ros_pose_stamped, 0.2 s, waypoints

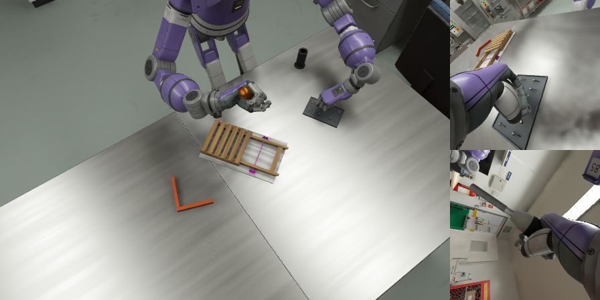R 533 -235 367, 97 25 8, -25 83 50, 0, tips 35 62 104, 20 36 70, 6 35 69, -9 32 64. L 482 133 12, -3 -1 -100, 31 95 -2, 0, tips 18 -41 105, 19 -54 107, 6 -44 66, -10 -42 59. Base. Camera 899 -590 1100, -39 22 -89, 55 84 -3
right_pose: {position: {x: 0.5334, y: -0.2353, z: 0.3669}, orientation: {x: 0.092, y: 0.670, z: 0.277, w: 0.682}}
right_gripper: {position: 0.0000}
right_thumb: {thumb_x: 0.0351, thumb_y: 0.0617, thumb_z: 0.1036}
right_index: {index_x: 0.0197, index_y: 0.0360, index_z: 0.0697}
right_middle: {middle_x: 0.0059, middle_y: 0.0351, middle_z: 0.0690}
right_ring: {ring_x: -0.0091, ring_y: 0.0317, ring_z: 0.0640}
left_pose: {position: {x: 0.4815, y: 0.1330, z: 0.0122}, orientation: {x: -0.156, y: -0.988, z: 0.005, w: 0.017}}
left_gripper: {position: 0.0000}
left_thumb: {thumb_x: 0.0183, thumb_y: -0.0406, thumb_z: 0.1049}
left_index: {index_x: 0.0191, index_y: -0.0539, index_z: 0.1067}
left_middle: {middle_x: 0.0061, middle_y: -0.0439, middle_z: 0.0657}
left_ring: {ring_x: -0.0099, ring_y: -0.0420, ring_z: 0.0585}
base: {forward: 0.0000, left: 0.0000, turn_left: 0.000}

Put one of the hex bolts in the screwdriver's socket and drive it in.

right_pose: {position: {x: 0.5332, y: -0.2350, z: 0.3670}, orientation: {x: 0.095, y: 0.671, z: 0.274, w: 0.682}}
right_thumb: {thumb_x: 0.0339, thumb_y: 0.0652, thumb_z: 0.1022}
right_index: {index_x: 0.0208, index_y: 0.0469, index_z: 0.0585}
right_middle: {middle_x: 0.0064, middle_y: 0.0462, middle_z: 0.0581}
right_ring: {ring_x: -0.0101, ring_y: 0.0429, ring_z: 0.0513}
left_pose: {position: {x: 0.4811, y: 0.1321, z: 0.0162}, orientation: {x: -0.156, y: -0.988, z: 0.006, w: 0.017}}
left_gripper: {position: 0.0009}
left_thumb: {thumb_x: 0.0183, thumb_y: -0.0446, thumb_z: 0.1028}
left_index: {index_x: 0.0195, index_y: -0.0486, index_z: 0.1048}
left_middle: {middle_x: 0.0061, middle_y: -0.0449, middle_z: 0.0647}
left_ring: {ring_x: -0.0099, ring_y: -0.0430, ring_z: 0.0566}
base: {forward: 0.0002, left: -0.0002, turn_left: 0.000}
